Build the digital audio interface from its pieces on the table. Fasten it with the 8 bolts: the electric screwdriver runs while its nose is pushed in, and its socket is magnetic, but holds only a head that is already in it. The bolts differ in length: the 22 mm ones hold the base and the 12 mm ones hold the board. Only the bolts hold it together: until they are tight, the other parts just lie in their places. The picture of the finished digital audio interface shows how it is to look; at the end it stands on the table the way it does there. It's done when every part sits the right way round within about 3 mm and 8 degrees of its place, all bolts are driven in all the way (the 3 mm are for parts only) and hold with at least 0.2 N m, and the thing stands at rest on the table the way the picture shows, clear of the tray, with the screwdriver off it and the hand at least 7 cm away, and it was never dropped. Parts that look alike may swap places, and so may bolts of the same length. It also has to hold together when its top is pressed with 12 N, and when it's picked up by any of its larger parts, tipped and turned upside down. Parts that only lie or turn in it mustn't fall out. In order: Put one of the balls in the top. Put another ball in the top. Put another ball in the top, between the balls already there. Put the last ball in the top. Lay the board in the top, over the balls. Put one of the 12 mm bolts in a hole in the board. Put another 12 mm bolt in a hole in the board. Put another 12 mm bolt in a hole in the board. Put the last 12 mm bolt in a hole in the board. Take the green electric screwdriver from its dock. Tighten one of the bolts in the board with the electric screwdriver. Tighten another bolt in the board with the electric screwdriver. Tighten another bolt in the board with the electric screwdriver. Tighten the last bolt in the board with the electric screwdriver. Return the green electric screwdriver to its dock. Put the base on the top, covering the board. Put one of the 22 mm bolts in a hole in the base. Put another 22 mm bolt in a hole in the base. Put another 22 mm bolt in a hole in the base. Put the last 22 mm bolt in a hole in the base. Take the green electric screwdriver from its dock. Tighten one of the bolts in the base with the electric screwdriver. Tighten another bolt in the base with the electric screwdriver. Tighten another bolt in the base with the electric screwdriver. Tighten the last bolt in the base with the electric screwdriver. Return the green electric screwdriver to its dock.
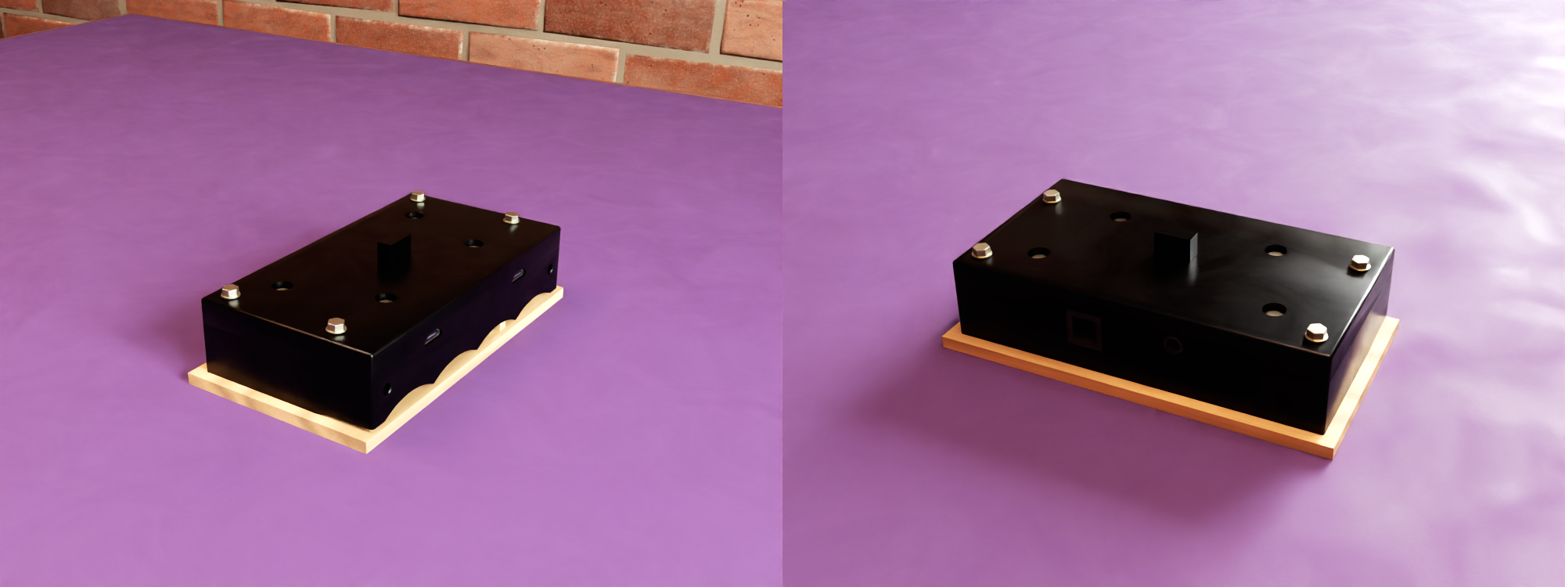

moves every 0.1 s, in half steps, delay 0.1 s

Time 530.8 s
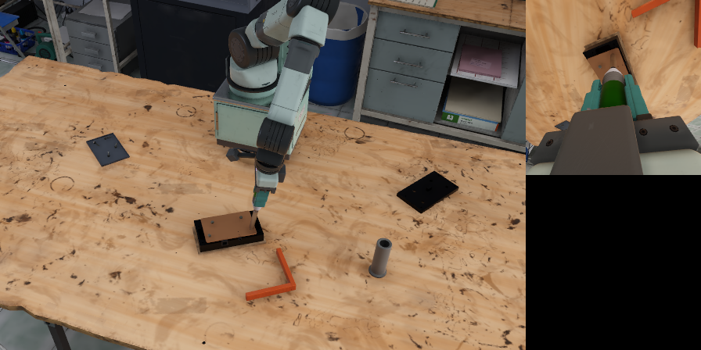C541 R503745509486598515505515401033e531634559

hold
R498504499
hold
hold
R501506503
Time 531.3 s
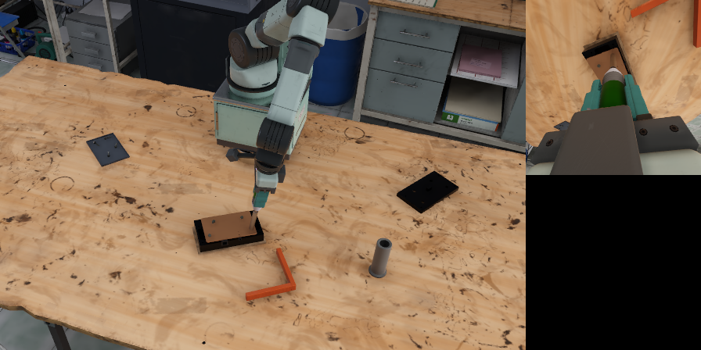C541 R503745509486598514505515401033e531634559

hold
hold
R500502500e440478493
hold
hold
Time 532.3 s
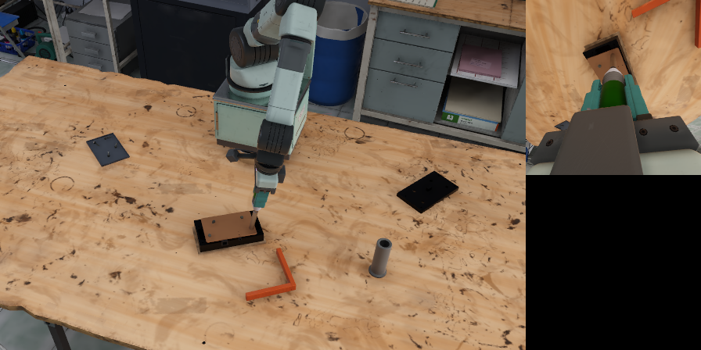C541 R503745509486598515505516401033e524631558

hold
hold
hold
hold
R494504506494500494500
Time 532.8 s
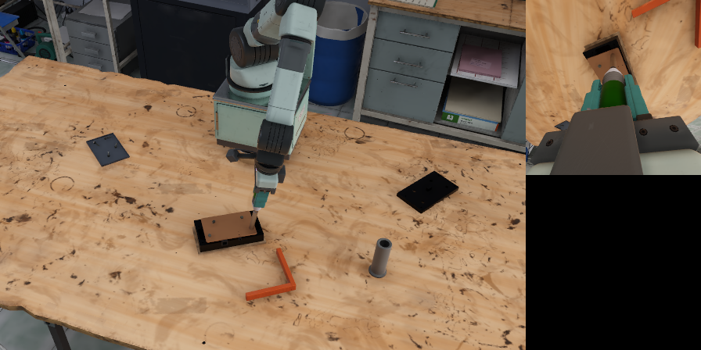C541 R503745509486598515505516401033e524631558

R486504513490500490500
R484502516484500487500
R484502516484500487500
R484504516487500486500
R483506514487500486500
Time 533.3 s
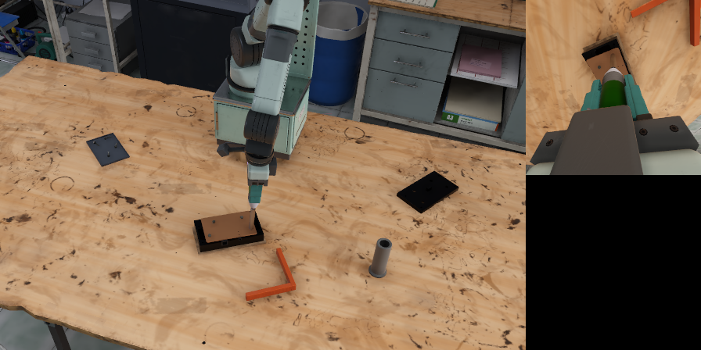C541 R499745513495600505506505400033e517625561

R490506510
hold
R499506502498500499500
hold
hold
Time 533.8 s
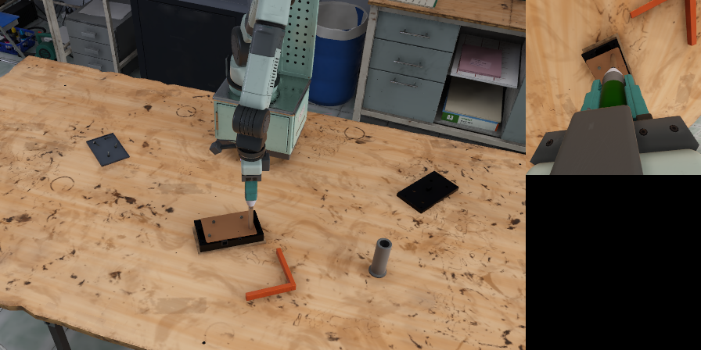C541 R497745515501600500506500400033e510622563

hold
R500506500
hold
R500506500
hold
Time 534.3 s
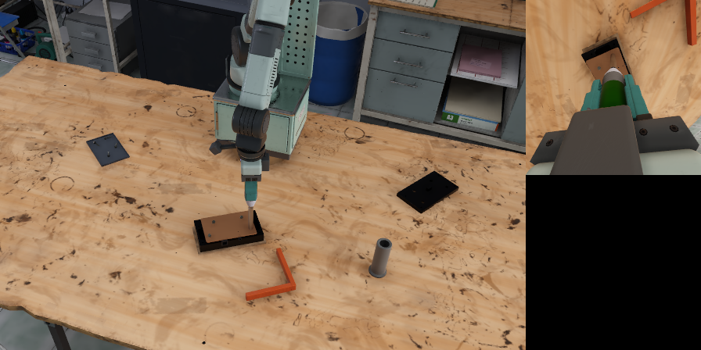C541 R497745515501600500506500400033e510622563

R500506500
hold
R500506500
hold
R500506500
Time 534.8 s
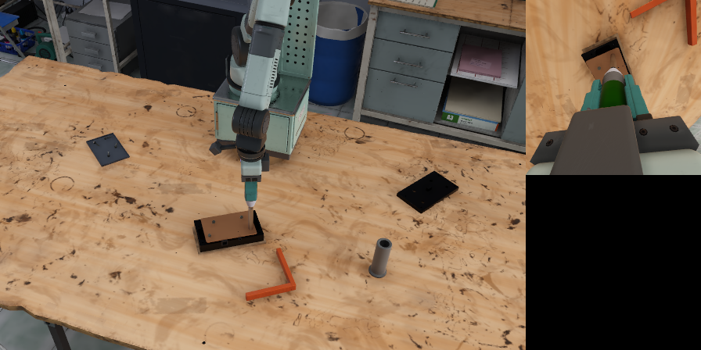C541 R497746515501600501506500400033e510623563

hold
R500506500
hold
R500506500
hold
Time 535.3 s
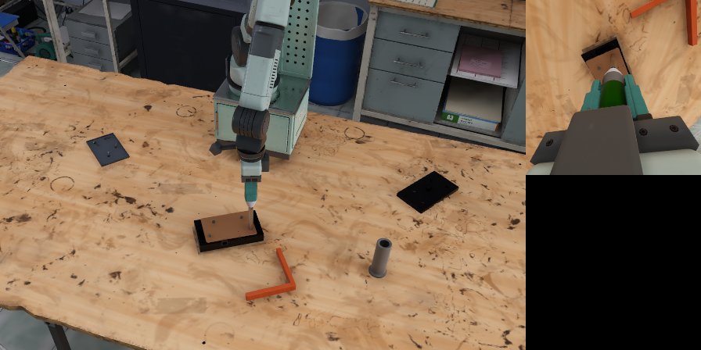C541 R497746515501600501506501400033e510623563

R500506500
hold
R500506500
hold
R500506500
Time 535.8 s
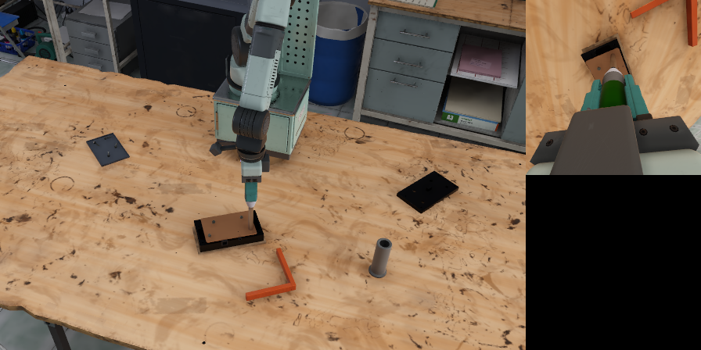C541 R497746515500600501506501400033e510623562

hold
hold
hold
R500506500
hold
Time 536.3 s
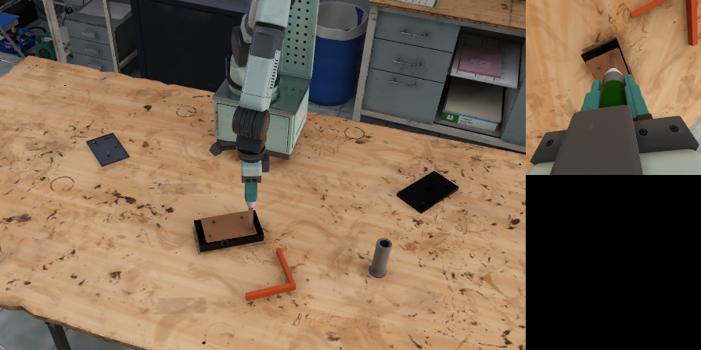C541 R497746515500600501506501400033e510623562

hold
hold
hold
hold
R500508500
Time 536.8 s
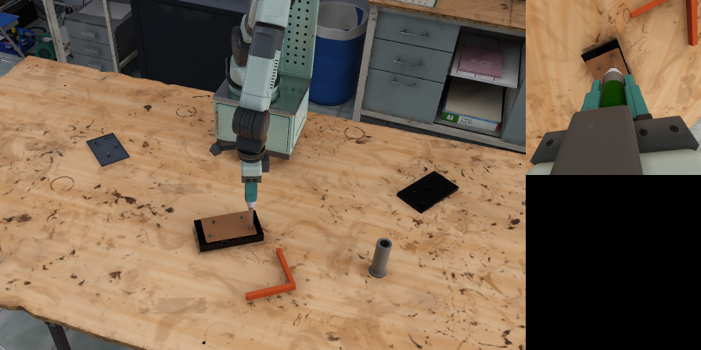C541 R497746515500600501506501400033e510623562

hold
R500506500
hold
Re363494496
hold
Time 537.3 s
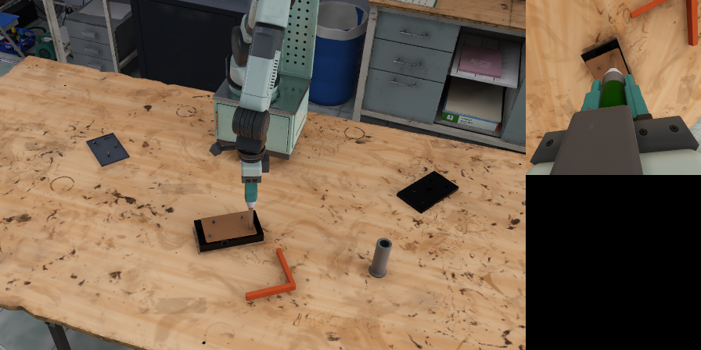C541 R498746515500600501506501400033e510623562

hold
hold
hold
R502506501
hold
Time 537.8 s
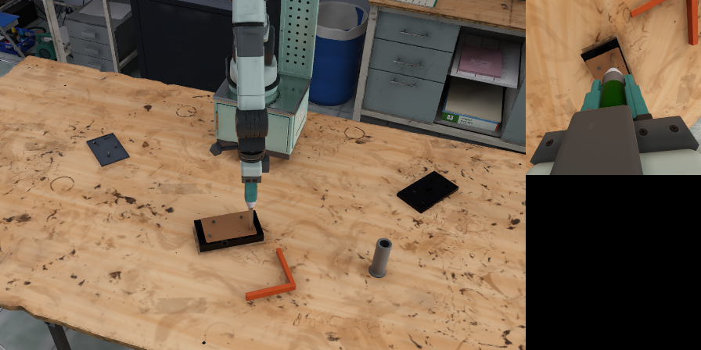C541 R497746515500600501506501400033e493622562

hold
hold
hold
hold
R503472499
R503426499
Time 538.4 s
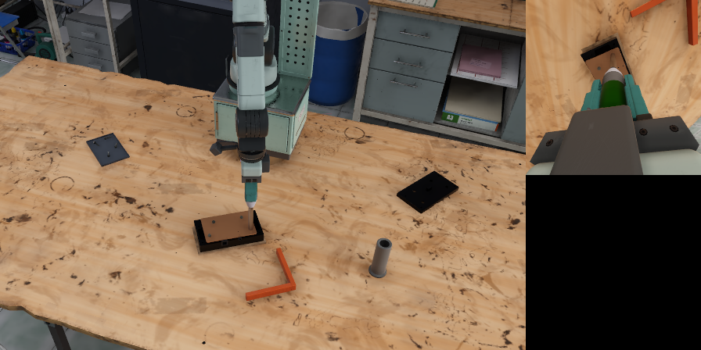C541 R497746515500600500506500400033e493622562

R504426497
R501462498
hold
hold
R500498500
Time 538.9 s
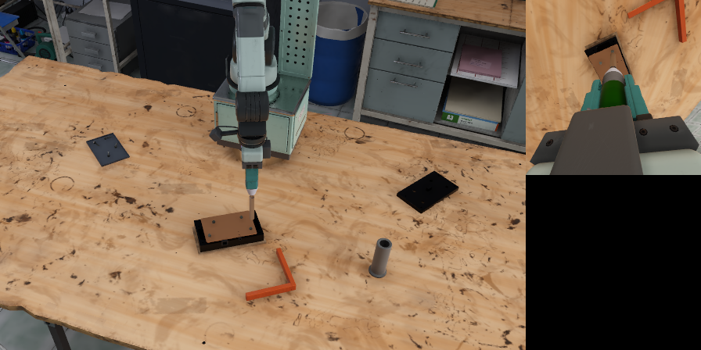C541 R498735514500600500506500400033e493616570

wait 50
R498498499
R490500497
R479502493
R459506487
R442510482
R427512479
R421510478499500502500
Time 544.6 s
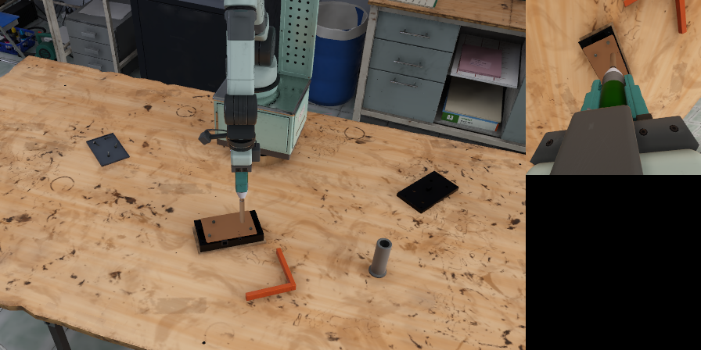C541 R490736512501600500506500400033e489618567

R426510480
R441510484
R466512491
R485514494
R495510497
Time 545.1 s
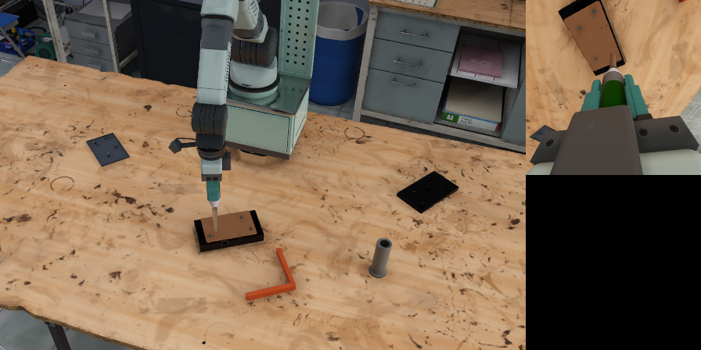C541 R473740507500600500506500400033e480622564

hold
hold
hold
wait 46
R496498495504500497500
R489496492507500495500
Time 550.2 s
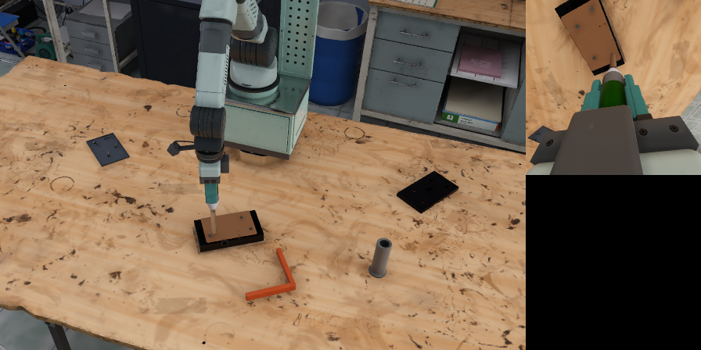C541 R473741507500600500506500400033e480623563

R479498484512500491500
R469502478517500486500
R470508479516500488500
R482512488511500492500
R494510494
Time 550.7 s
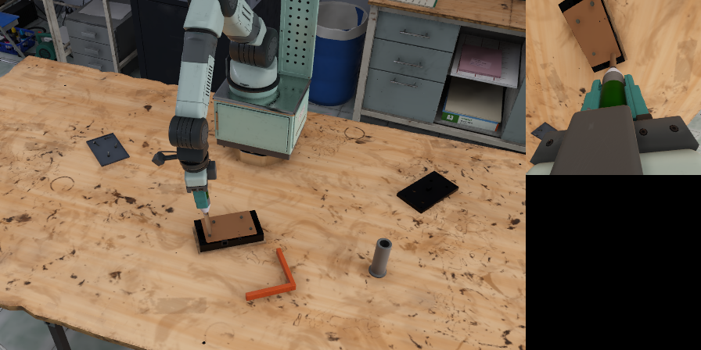C541 R467742503508599511506511401033e473631557

hold
R500500500
hold
hold
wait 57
R500502500
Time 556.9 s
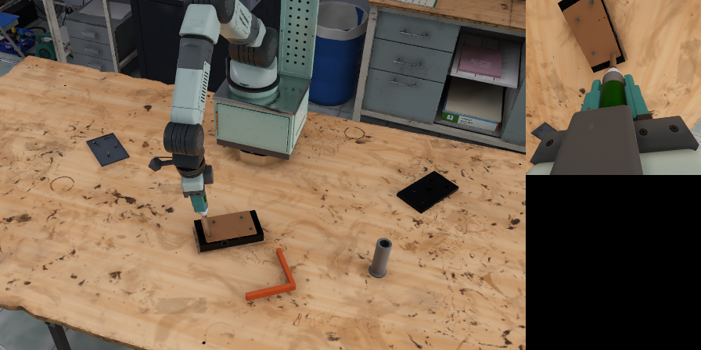C541 R466743502510599513507513401033e471633555

R500506500
R502508501
R502508501
R501510503
hold
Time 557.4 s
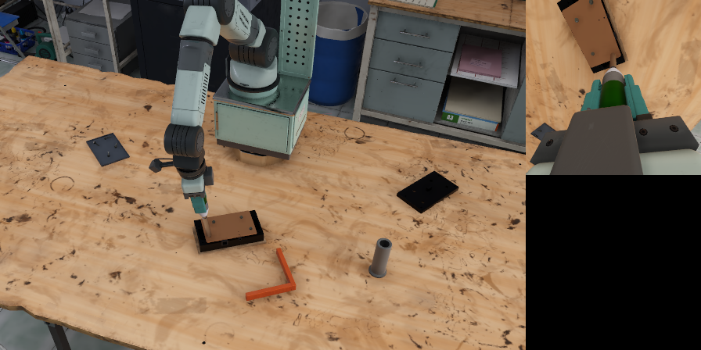C541 R466745502510599514507513401033e471633555

R500504500
R500506500
hold
hold
R502504501
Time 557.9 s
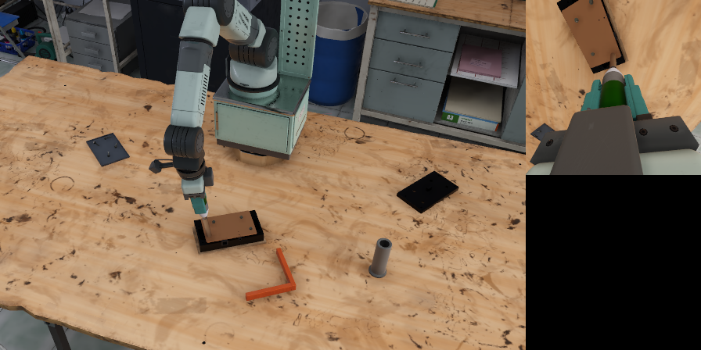C541 R466745502510599514507513401033e471634555

hold
hold
R500504500
Re483504502
hold
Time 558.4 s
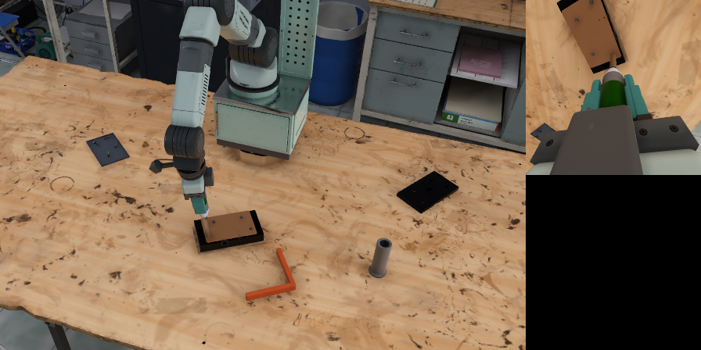C541 R466745502509599514507513401033e471633555

hold
hold
hold
hold
hold
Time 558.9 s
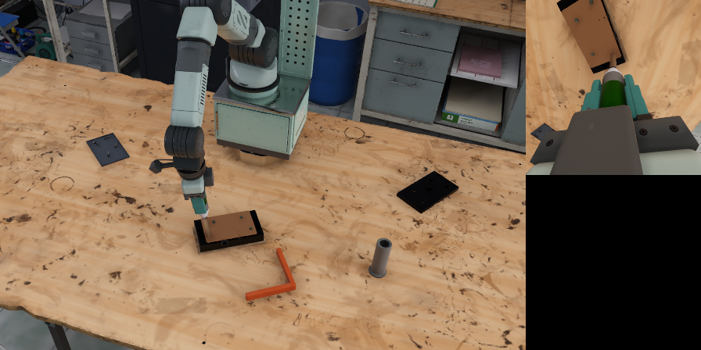C541 R466745502510599514507513401033e469634555

hold
hold
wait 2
R503506506496500503500
R508504514490500506500
R512504516488500509500
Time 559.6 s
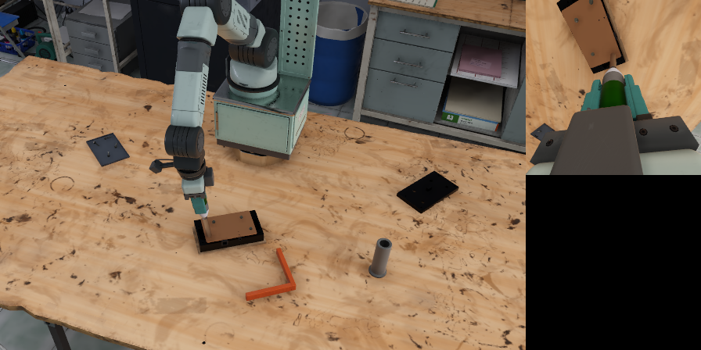C541 R467745502509599513506512401033e470633555

R512504516488500509500
R512506516488500509500
R511506517486500508500
hold
R503506504
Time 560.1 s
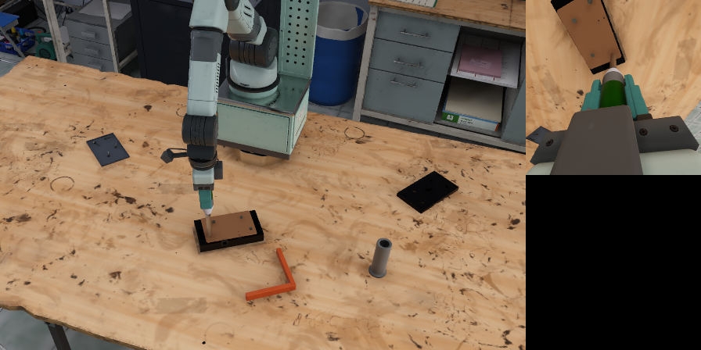C541 R470745507501600501506501400033e475626560

R502508501500500500500
hold
R501506503
hold
hold
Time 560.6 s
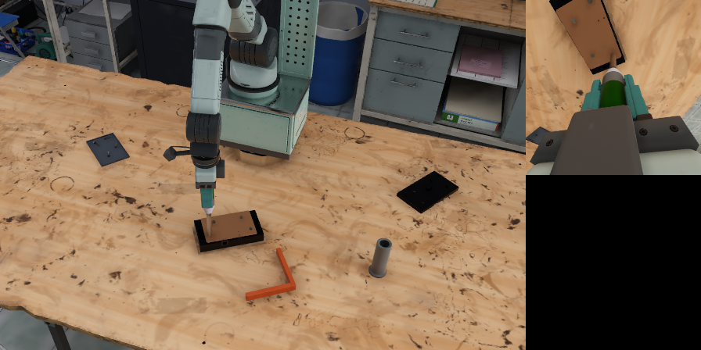C541 R470745507499600500506500400033e476626561

R500508500
hold
hold
hold
hold
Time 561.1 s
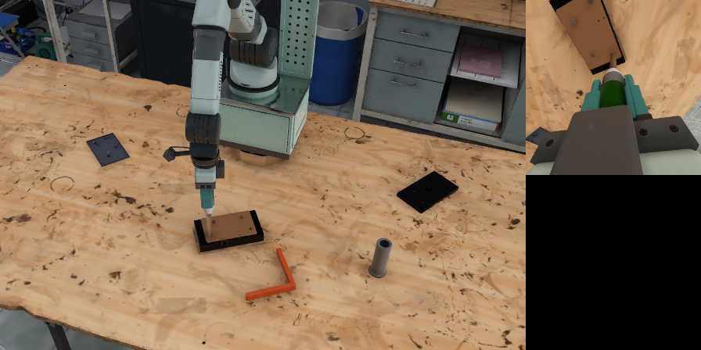C541 R470746507500600500506500400033e476626561

hold
R501508503
hold
hold
hold
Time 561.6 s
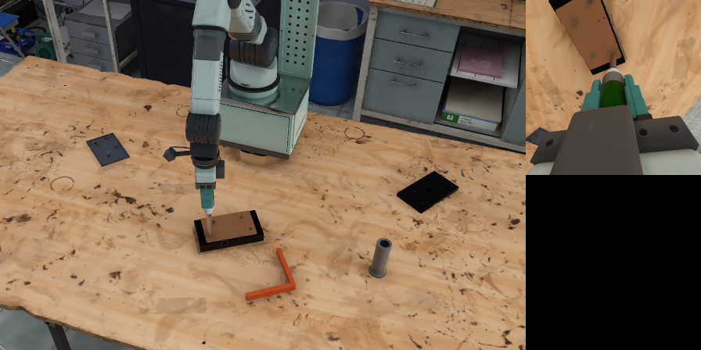C541 R470746507500600500506500400033e476626561

hold
R500508500
hold
hold
hold
